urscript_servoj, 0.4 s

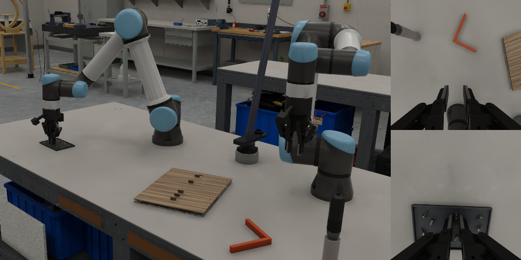R joints -53 21 118 141 88 -54, 483 -743 29, 5 -1 -100, 1 -100 1, 10. L joints -25 -25 120 96 90 -25, 399 432 271, 1 1 -100, 0 -100 -1, 28. Camera 1555 1042 698, -72 -62 -29, -66 75 3
servoj([-0.9192, 0.3585, 2.0655, 2.4545, 1.5306, -0.9338]) # right
rq_move(225) # right
servoj([-0.4320, -0.4336, 2.1008, 1.6706, 1.5731, -0.4327]) # left
rq_move(172) # left

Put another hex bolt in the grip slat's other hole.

servoj([-0.9192, 0.3606, 2.0662, 2.4572, 1.5306, -0.9338]) # right
rq_move(254) # right
servoj([-0.4325, -0.4339, 2.1008, 1.6705, 1.5723, -0.4334]) # left
